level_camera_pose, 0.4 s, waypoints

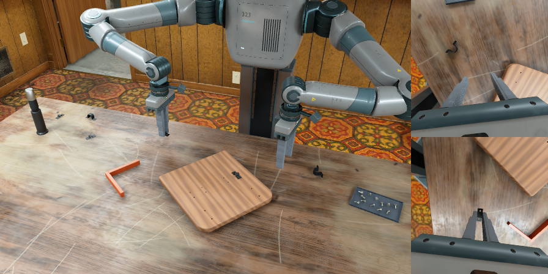R -170 776 1162, 0 100 1, -42 0 -91, 15. L 258 775 987, 0 100 0, -52 0 -85, 69. Base. Camera 857, -1 57 82, 100 1 0
R457694540500600501458500409015 L565694497500600500448500415069 B500500500

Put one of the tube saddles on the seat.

R484694516500600500437500422000 L595698500501600500500500400069
